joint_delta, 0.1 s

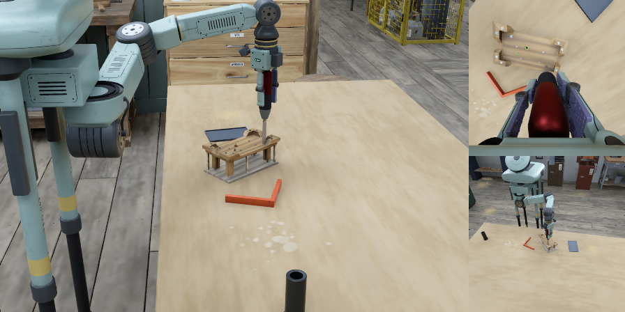R joints -86 108 84 78 73 99 -138, 634 404 215, 0 0 -100, 60 80 0, 35. Torso joints 617. Base. Camera 477 -1224 760, 4 91 -41, 100 -4 0

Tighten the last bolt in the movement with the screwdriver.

R500492507503504493500465 B500500500
